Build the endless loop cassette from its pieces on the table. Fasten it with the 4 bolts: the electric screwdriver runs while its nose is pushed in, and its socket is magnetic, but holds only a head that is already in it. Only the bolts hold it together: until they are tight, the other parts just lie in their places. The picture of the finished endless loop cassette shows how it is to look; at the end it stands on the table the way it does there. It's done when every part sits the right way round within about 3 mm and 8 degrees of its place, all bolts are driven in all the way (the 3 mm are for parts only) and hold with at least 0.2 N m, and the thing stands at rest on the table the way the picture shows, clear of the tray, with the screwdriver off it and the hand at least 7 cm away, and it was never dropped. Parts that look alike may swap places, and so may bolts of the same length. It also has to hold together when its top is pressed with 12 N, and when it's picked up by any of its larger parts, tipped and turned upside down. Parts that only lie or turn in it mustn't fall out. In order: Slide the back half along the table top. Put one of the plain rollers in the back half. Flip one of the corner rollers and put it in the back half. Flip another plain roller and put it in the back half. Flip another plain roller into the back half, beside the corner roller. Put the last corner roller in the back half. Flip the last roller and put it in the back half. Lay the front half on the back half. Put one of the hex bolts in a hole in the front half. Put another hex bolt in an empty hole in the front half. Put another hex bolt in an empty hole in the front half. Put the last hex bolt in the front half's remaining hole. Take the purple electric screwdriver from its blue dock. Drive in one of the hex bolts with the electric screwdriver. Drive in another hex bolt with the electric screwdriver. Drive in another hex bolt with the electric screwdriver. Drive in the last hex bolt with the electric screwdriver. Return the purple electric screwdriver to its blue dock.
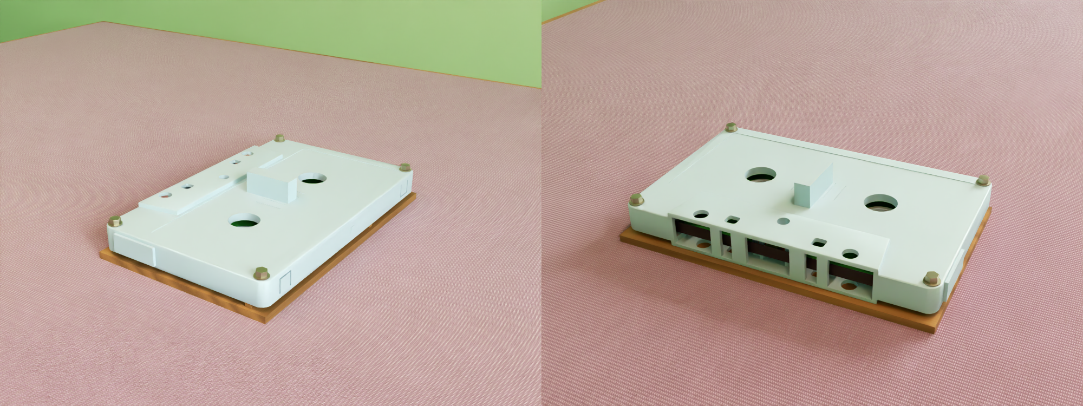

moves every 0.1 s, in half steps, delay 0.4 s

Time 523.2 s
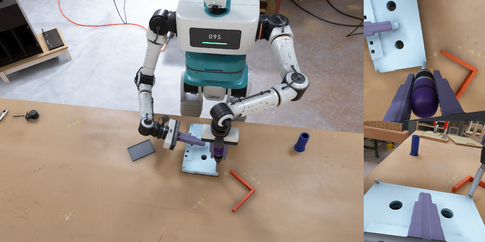C553 R510787434594532486485499401000e440768520 L522762404499600500598501482035e588701439

L500512500
L502510501
L502512501
hold
L503512499
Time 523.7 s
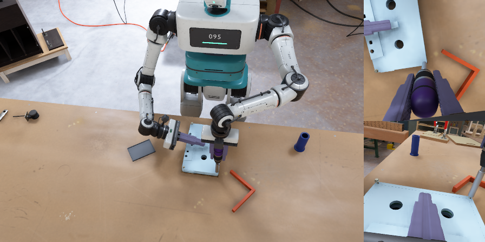C553 R510787434594532486485499401000e440768520 L522763404499600500598501482035e588702439

L503514499
L502514501
L502514501
hold
L502514501
